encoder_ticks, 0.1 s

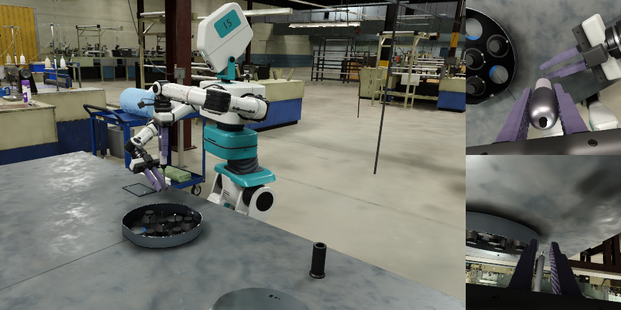R joints 54 25 -73 82 -70 57 -71, 416 84 838, -24 80 -55, -96 -28 0, 22. L joints 103 31 -91 106 -77 93 70, 414 98 1001, 1 0 -100, -10 -100 0, 36. Torso joints 355. Base. Camera 932 1531 1409, -49 -83 -27, -86 50 3
2659,2329,1222,2984,1250,2701,1241,22,3221,2405,1017,3259,1168,3104,2845,36,355,0,0,2048

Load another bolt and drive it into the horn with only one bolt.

2659,2329,1222,2985,1250,2701,1241,22,3222,2405,1019,3259,1169,3105,2845,0,355,0,0,2048
